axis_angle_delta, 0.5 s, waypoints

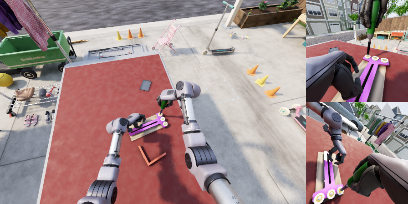R 636 -68 939, 1 12 -99, 33 94 11, 23, tips 15 28 124, 22 65 125, 5 67 125, -12 43 56, -28 40 51. L 569 68 801, -7 -54 -84, -94 32 -13, 5, tips 16 -32 108, 22 -60 109, 5 -44 74, -11 -40 66, -27 -38 59. Base. Head 0 58. Camera 229 0 1627, 53 0 -85, 0 -100 0

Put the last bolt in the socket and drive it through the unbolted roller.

right position: -0.3 -0.6 0.0; rotation: 0.85 -0.52 0.01 2.1; gripper: 0.8; thumb: 0.4 3.1 -1.3; index: -0.1 -1.6 -0.5; middle: 0.0 -1.5 -0.7; ring: 0.0 0.0 0.0; little: 0.0 0.0 0.0
left position: 0.0 0.0 0.0; gripper: 0.5; thumb: 0.0 0.0 0.0; index: 0.0 0.0 0.0; middle: 0.0 0.0 0.0; ring: 0.0 0.0 0.0; little: 0.0 0.0 0.0
head: 0.2 0.0
